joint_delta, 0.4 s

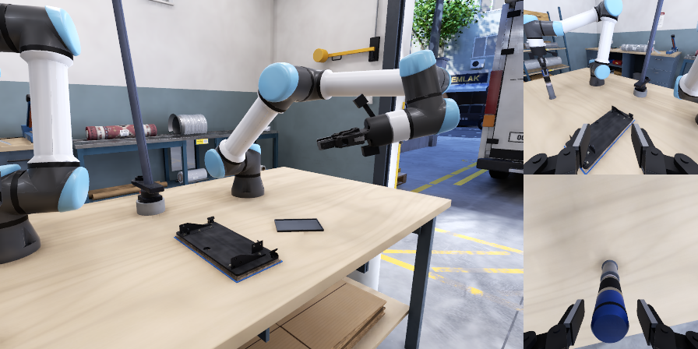R joints -27 -12 122 109 89 -13, 457 -471 202, -1 1 -100, 25 97 1, 63. L joints -6 46 45 18 58 9, 619 218 293, -75 -62 -24, -64 77 0, 50. Camera 1067 -408 379, -72 66 -22, 67 74 0

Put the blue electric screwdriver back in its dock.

R500479440419500500500
